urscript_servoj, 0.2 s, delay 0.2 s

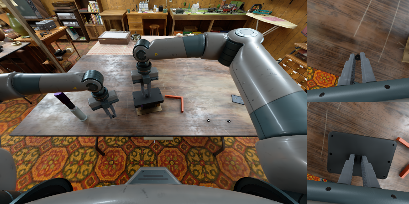R joints 98 11 -97 97 -83 84 71, 557 41 886, 0 -1 -100, 25 -97 1, 20. L joints 87 53 -97 129 -97 84 -73, 465 245 806, 0 0 -100, 49 -87 0, 15. Torso joints 609. Base. Head 0 50. Camera 133 2 1330, 64 0 -77, 0 -100 0
servoj([1.7090, 0.1911, -1.6888, 1.6974, -1.4536, 1.4711, 1.2374]) # right
rq_move(215) # right
servoj([1.5266, 0.9225, -1.7009, 2.2575, -1.6991, 1.4590, -1.2801]) # left
rq_move(226) # left
set_torso([0.609])
set_base([0.000, 0.000, 0.0000])
set_head([-0.0011, 0.8714])

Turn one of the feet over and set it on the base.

servoj([1.7286, 0.2057, -1.6652, 1.7074, -1.4296, 1.4811, 1.2335]) # right
servoj([1.5359, 0.9562, -1.6433, 2.2606, -1.6256, 1.4008, -1.2823]) # left
rq_move(236) # left
set_base([0.000, 0.000, 0.0004])
set_head([-0.0008, 0.8728])
